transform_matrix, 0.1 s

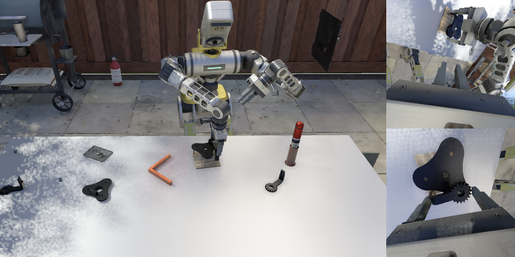R 513 -81 839, -17 -1 -99, -99 -2 17, 97. L 423 52 1003, 0 -72 -69, 18 -68 71, 21. Base. Camera 1549 -380 1685, -80 15 -58, 18 98 1
right matrix: 0.022 -0.986 -0.167 0.513 -1.000 -0.020 -0.011 -0.081 0.008 0.167 -0.986 0.839; gripper: 0.097
left matrix: 0.984 0.176 -0.004 0.423 0.119 -0.683 -0.721 0.052 -0.129 0.709 -0.693 1.003; gripper: 0.021
base: 0.000 0.000 0.000

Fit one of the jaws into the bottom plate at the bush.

right matrix: 0.021 -0.986 -0.167 0.512 -1.000 -0.019 -0.012 -0.083 0.009 0.167 -0.986 0.838; gripper: 0.087
left matrix: 0.985 0.175 -0.004 0.423 0.118 -0.683 -0.721 0.052 -0.129 0.710 -0.693 1.003
